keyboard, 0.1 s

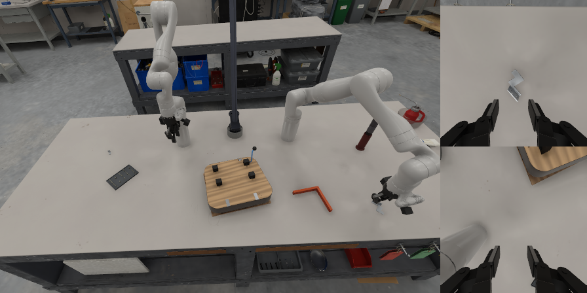R -266 727 818, 2 100 0, -22 0 -98, 45. L 673 849 494, 20 96 20, -97 22 -11, 49. Camera 929, -3 71 71, 100 5 0

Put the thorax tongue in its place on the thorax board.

R> a22 w5 e4 L> f1 w1 i2 e6 j1
